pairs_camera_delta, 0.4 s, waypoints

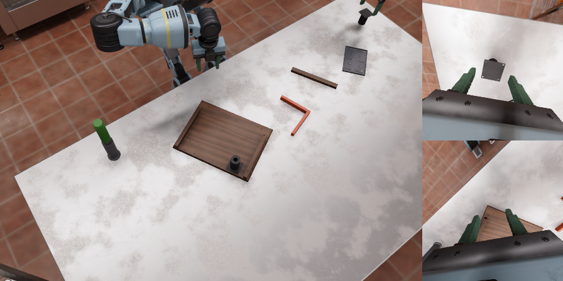R -11 -273 1315, -1 48 88, 98 -15 10, 56. L 706 -597 1606, 0 49 87, 49 76 -42, 72. Base. Camera 1961, 1 -48 -88

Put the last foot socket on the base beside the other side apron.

R: position x=+0 y=+0 z=+0 rotation rx=+0.1 ry=+0.1 rz=-0.1 | L: position x=+1 y=+15 z=+30 rotation rx=+0.0 ry=-0.3 rz=+0.2 | base forward=+0 left=+0 turn_left=+0.0
